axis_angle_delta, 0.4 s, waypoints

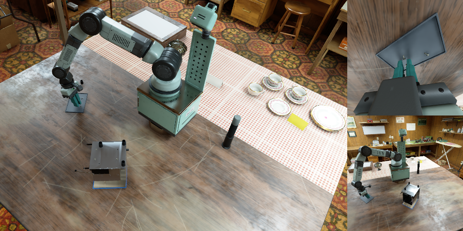R 238 -430 27, -6 24 -97, -97 -26 0, 11. Camera 862 542 1198, -58 -33 -75, -59 80 10

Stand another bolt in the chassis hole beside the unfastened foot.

position: 0.0 0.0 -0.7; rotation: 0.82 0.41 -0.39 0.4
